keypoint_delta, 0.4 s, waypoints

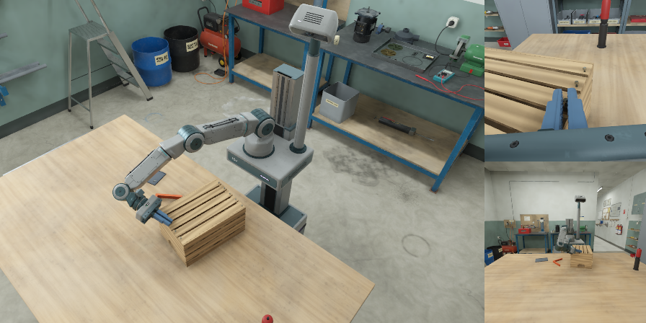R -275 1173 894, 85 30 -43, -45 -1 -89, 6. Base. Camera 1351, 1 68 73, 100 -2 0

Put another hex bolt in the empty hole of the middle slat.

R500502500499500496504500506
